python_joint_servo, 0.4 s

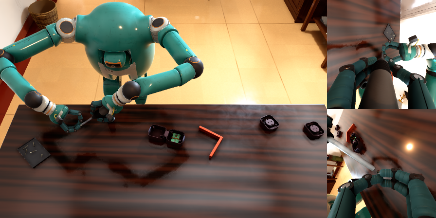R joints 78 76 -58 105 -62 53 -91, 504 -138 891, 6 69 -72, 60 -60 -53, 0, tips 0 -5 128, 12 4 130, -12 4 130. L joints 104 53 -66 93 -62 58 -43, 519 -39 995, -5 -70 -72, -14 -71 69, 24, tips 0 22 145, 12 -18 145, -12 -20 147. Torso joints 415. Base. Camera 1258 241 1935, -64 1 -77, 0 100 1
right.servo_j([1.359, 1.323, -1.011, 1.829, -1.084, 0.920, -1.589])
right.gripper.move(0.000)
right.move_thumb(0.000, -0.005, 0.128)
right.move_index(0.012, 0.004, 0.130)
right.move_middle(-0.012, 0.004, 0.130)
left.servo_j([1.813, 0.932, -1.153, 1.623, -1.090, 1.020, -0.744])
left.gripper.move(0.024)
left.move_thumb(0.000, 0.022, 0.145)
left.move_index(0.012, -0.018, 0.145)
left.move_middle(-0.012, -0.020, 0.147)
torso.move(0.415)
base.move(0.000, 0.000, 0.000)

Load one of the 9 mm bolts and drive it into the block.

right.servo_j([1.369, 1.319, -1.011, 1.834, -1.089, 0.921, -1.573])
right.move_index(0.012, 0.003, 0.128)
right.move_middle(-0.012, 0.003, 0.129)
left.servo_j([1.815, 0.933, -1.153, 1.623, -1.090, 1.022, -0.743])
left.gripper.move(0.009)
left.move_thumb(0.000, 0.004, 0.138)
left.move_index(0.012, -0.004, 0.140)
left.move_middle(-0.012, -0.007, 0.142)
